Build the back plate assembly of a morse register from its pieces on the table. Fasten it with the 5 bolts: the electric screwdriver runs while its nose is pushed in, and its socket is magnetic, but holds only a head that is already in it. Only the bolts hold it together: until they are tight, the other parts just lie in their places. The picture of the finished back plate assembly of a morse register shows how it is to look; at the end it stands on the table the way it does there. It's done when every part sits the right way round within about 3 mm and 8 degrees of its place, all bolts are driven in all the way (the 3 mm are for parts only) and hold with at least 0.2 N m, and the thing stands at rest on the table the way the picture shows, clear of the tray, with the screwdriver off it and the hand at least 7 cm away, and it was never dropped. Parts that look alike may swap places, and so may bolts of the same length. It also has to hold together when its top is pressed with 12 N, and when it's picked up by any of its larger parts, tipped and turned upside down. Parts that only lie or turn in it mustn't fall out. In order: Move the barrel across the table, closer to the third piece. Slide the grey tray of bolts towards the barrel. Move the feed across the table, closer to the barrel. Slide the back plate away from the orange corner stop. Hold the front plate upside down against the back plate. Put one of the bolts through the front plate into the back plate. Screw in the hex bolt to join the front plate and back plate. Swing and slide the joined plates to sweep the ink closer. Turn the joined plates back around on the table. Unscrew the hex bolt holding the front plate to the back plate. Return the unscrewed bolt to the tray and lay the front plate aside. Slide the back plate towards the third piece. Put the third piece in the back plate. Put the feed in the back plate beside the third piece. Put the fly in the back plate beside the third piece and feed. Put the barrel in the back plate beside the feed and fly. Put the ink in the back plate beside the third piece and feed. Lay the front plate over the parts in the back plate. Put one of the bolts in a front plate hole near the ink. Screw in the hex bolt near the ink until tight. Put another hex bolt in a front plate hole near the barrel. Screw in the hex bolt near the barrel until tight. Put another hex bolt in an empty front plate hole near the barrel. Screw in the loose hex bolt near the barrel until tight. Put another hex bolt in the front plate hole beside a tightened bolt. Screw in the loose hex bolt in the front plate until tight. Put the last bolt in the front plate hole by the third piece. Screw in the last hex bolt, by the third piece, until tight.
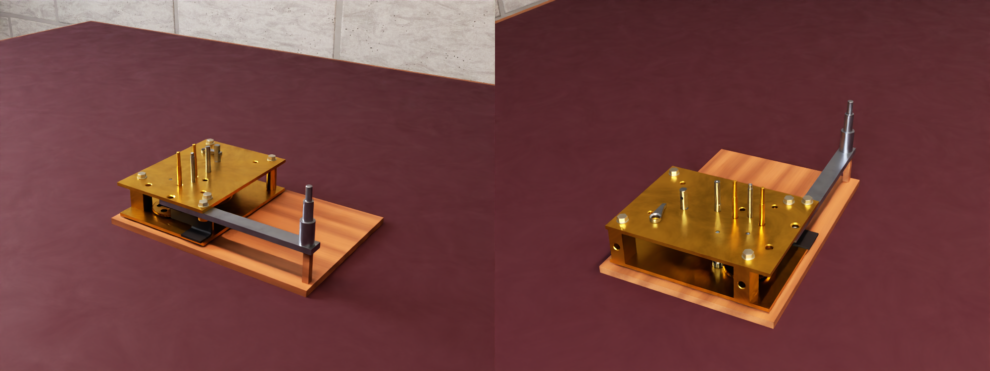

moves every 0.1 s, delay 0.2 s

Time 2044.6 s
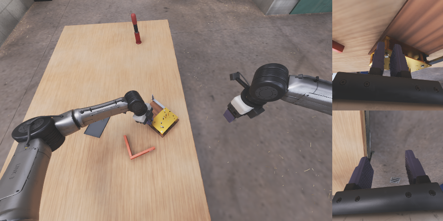C562 R563608304500600500590500543060e630554258 L475662319525596490537500593014e396601281 E502562

L500491500500500500518
L499489501
L498486501
L496482501
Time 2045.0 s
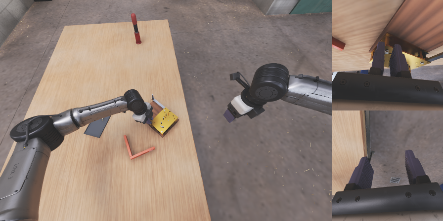C562 R563608304500600500590500543060e630554258 L475659319525596490537500593014e395600281 E502562

L495480501
L495483502
L497489502
L499495501
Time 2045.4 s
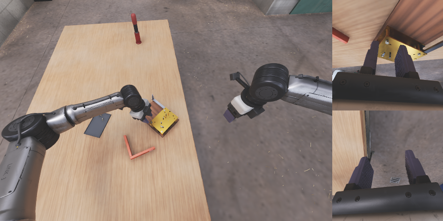C562 R563608304500600500590500543060e630554258 L473652319525596490537499593032e393597281 E502562

hold
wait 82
L500500500500500500484
L501501500500490501500
L502502501500475502500
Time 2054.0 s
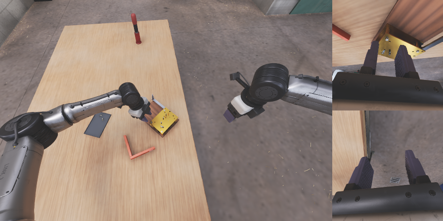C562 R563608304500600500590500543060e630554258 L472650320525596490537500593032e392595281 E502562

L502504501500462503500
L503505500500454504500
L503505500500449504500e502505499
L503505500499448504500
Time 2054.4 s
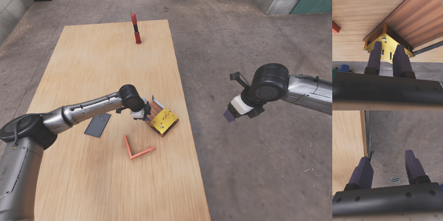C562 R563608304500600500590500543060e630554258 L473650320525597498506500600019e392596280 E502562

L502505500498448504500
L502505500497447503500
L501505499497447502500
L501505499496448502500
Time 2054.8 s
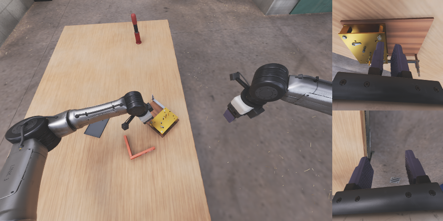C562 R563608304500600500590500543060e630554258 L475653320514598512436500577016e394600280 E502562

L501504498496448501500e514512502
L502504498496448500500
L503505498496448499500
L503505497496448499500
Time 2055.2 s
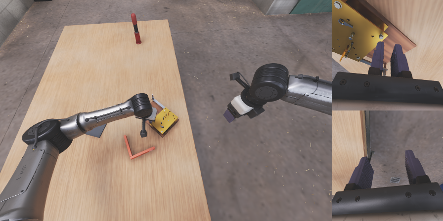C562 R563608304500600500590500543060e630554258 L475654320501599513400500509016e400606280 E502562

L504505497496448498500e512515496
L504505498497448497500
L504504498497448497500
L504504497498449496500
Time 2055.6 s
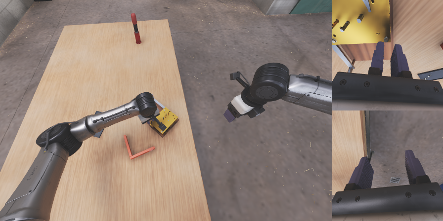C562 R563608304500600500590500543060e630554258 L477656319496600505422500437016e405612279 E502562

L504505498499458497500e505513492
L502506499499473498500
L500507501500486499500
L500508500
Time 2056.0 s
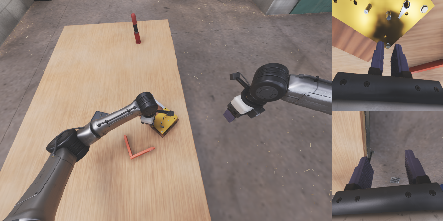C562 R563608304500600500590500543060e630554258 L478658319499600500483500402016e409620276 E502562

L500507499
hold
hold
hold
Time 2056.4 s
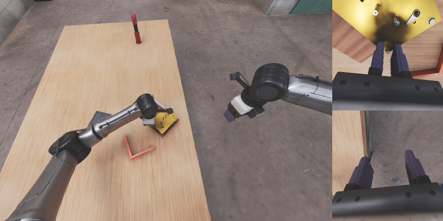C562 R563608304500600500590500543060e630554258 L478662319500600500495500400016e409622274 E502562

hold
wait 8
L501499500
hold
hold
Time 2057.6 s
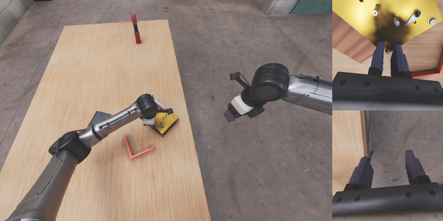C562 R563608304500600500590500543060e630554258 L478662319500600500495500400016e409622274 E502562

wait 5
L500500500500500500496
hold
L500501500500509500496
L500501500500531500500
L500501500500550500500
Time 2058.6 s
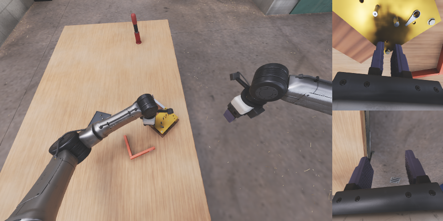C562 R563608304500600500590500543060e630554258 L478661319500600500495500400016e409622274 E502562

L499500500500557500497
L499500500500558500500e494482510
L500500500500559500497
L500500500500559500500
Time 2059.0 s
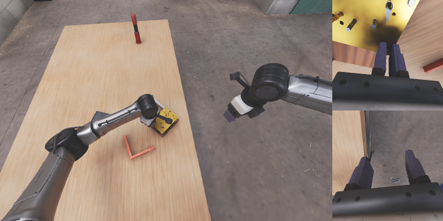C562 R563608304500600500590500543060e630554258 L479662318500600500437500422009e407617277 E502562

L500500500500559500500
L500500500500559500500e498484509
L500500500500559500500
L500500500500559500500
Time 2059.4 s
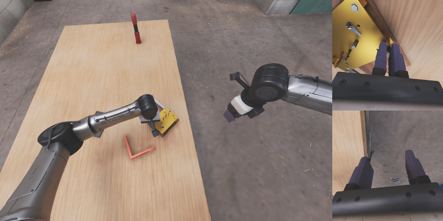C562 R563608304500600500590500543060e630554258 L479662318500600500400500498008e406611280 E502562

L500500500500559500500
L500500500500559500500
L500500500500559500500e500485507
L500500500500559501500
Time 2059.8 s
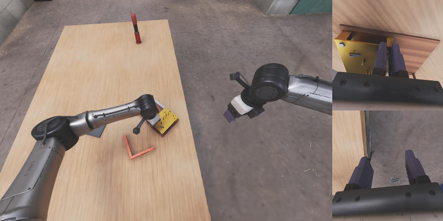C562 R563608304500600500590500543060e630554258 L478662317500600500434499575008e405605283 E502562

L501500500500558500500
L501500500500558500500
L501500500500559500500
L501500500500559500500e501486506
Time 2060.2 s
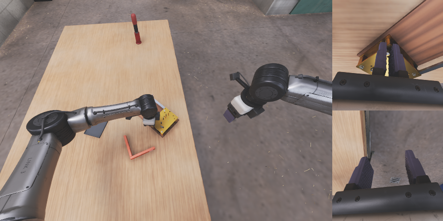C562 R563608304500600500590500543060e630554258 L478662317500600500515500599008e405599286 E502562

L501500500500559500500
L501500499500559500500
L501500499500559500500
L500500499500559499500
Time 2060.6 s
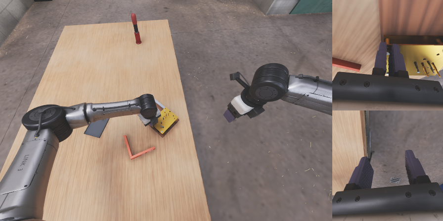C562 R563608304500600500590500543060e630554258 L477662318500600500585500552008e405594288 E502562

L500500499500559499500e501488504
L500500499500550500504
L500500499500528500500
hold
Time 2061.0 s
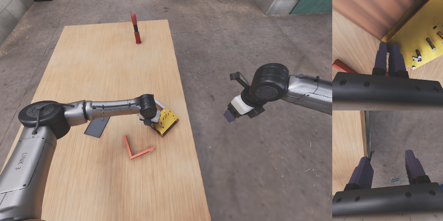C562 R563608304500600500590500543060e630554258 L478662318501600500595499468008e406590289 E502562

hold
hold
hold
hold
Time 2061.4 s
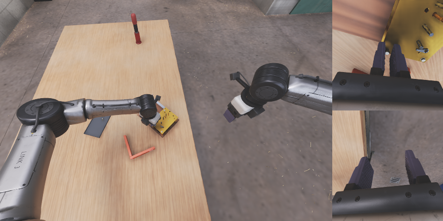C562 R563608304500600500590500543060e630554258 L478662318501600500584499445012e406588290 E502562

hold
hold
hold
hold
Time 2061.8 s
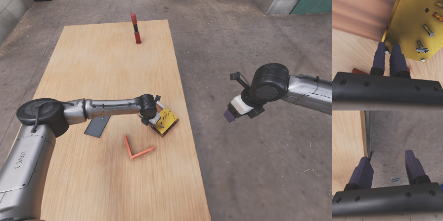C562 R563608304500600500590500543060e630554258 L478662318501600500584499446012e406588290 E502562

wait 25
L500500500500495500503
L500499501500476500500
L500499501500458500500
L500500500500450501500
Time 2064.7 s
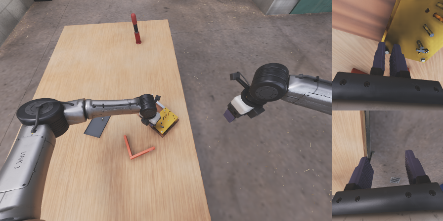C562 R563608304500600500590500543060e630554258 L478662318501600500585499448012e406589290 E502562

L500501500500448500500
L500500500500448500500e499507497
L500500500500447500500
L500500501500447500500
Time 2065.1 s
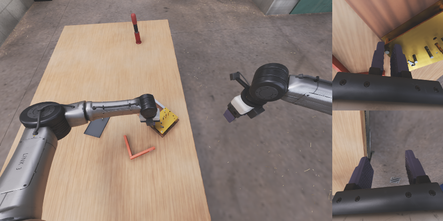C562 R563608304500600500590500543060e630554258 L478662318500600501599499514015e405592289 E502562

L500501500500448500500
L500501499500448500500e499508497
L500500500500448500500
L499500500500448500500
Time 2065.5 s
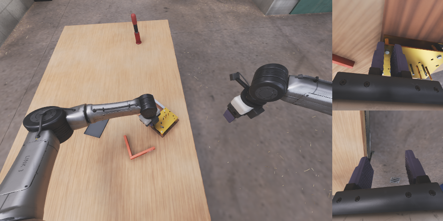C562 R563608304500600500590500543060e630554258 L478662318500600501561499579015e405596287 E502562

L500500500500447500500
L500500500500447500500
L500500500500448500500e500509496
L500500500500448500500
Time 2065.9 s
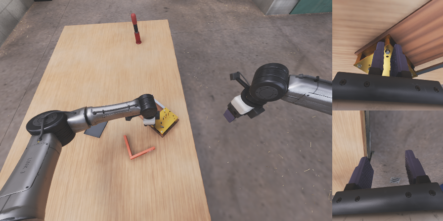C562 R563608304500600500590500543060e630554258 L478662318499600501488499599015e405600285 E502562

L500499500500453500496
L501500499500472500500
L501500500500490500496
L500500501500498500505
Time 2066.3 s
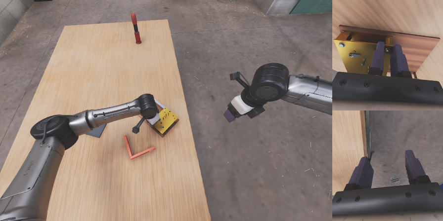C562 R563608304500600500590500543060e630554258 L478661318499600500424499564015e405605283 E502562

L500500500500500500505
hold
L500500499500501500505
hold
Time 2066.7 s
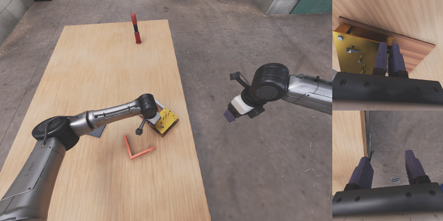C562 R563608304500600500590500543060e630554258 L478661318499600500418499557007e405605283 E502562

L500501500500505500500
L500501500500525500505
L500501500500546500500
L500501500500556500500e499486506
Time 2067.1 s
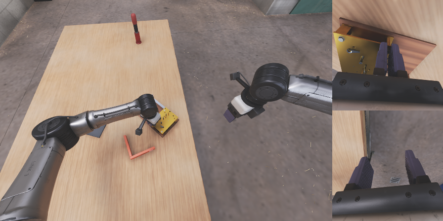C562 R563608304500600500590500543060e630554258 L478661318499600500420499560006e405605283 E502562

L500501500500558500500
L499501500500558500500
L499501500500557500500
L499501501500557500500
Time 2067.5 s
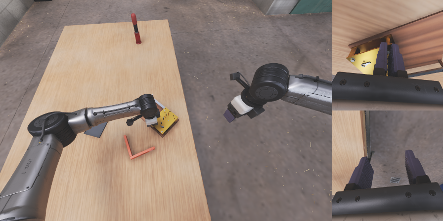C562 R563608304500600500590500543060e630554258 L478661317500600500483499598006e405600285 E502562

L499501501500558500500e502487506
L499501501501558500500
L499501501501557500500
L499501501501557500500
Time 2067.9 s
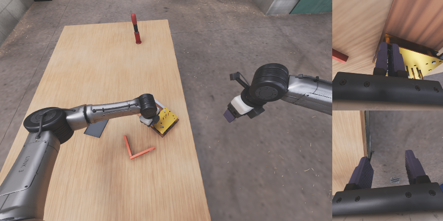C562 R563608304500600500590500543060e630554258 L478661318500600500563500578006e405596287 E502562

L499501501501558500500
L500501501501557500500e503489505
L500501501500557501500
L500501501500558500500
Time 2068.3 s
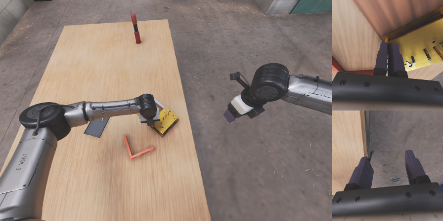C562 R563608304500600500590500543060e630554258 L477661318501600500600499504006e405592289 E502562

L500501501500552500514
L500501501501531500506
L501500501501511500500
hold
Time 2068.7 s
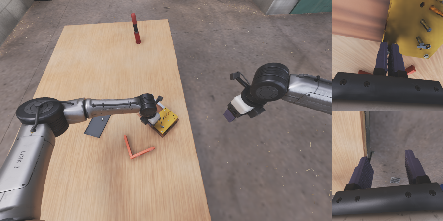C562 R563608304500600500590500543060e630554258 L478661318500600499571499430006e406587290 E502562

hold
hold
hold
hold
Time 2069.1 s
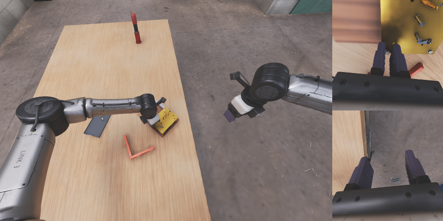C562 R563608304500600500590500543060e630554258 L478661319500600500564500423012e406587291 E502562

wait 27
L500500500500500500503
L499500500500486500500
L499500500500463500500e498503498
L500500500500448500500
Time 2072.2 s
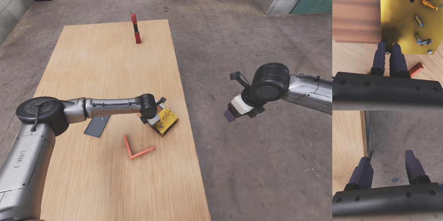C562 R563608304500600500590500543060e630554258 L478661319500600500564500423012e406587291 E502562

L501500500500444500500
L500501499500444500500
L500500500500444500500e498508497
L500500500500443500500
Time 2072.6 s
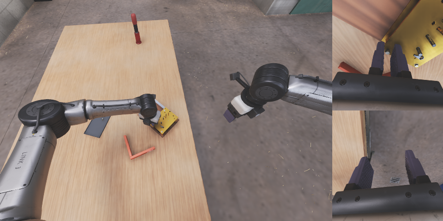C562 R563608304500600500590500543060e630554258 L478662319500600500598500479015e406590289 E502562

L500500500500443500500
L500501500500444500500
L500500500500444500500e499508496
L500500500500443500500
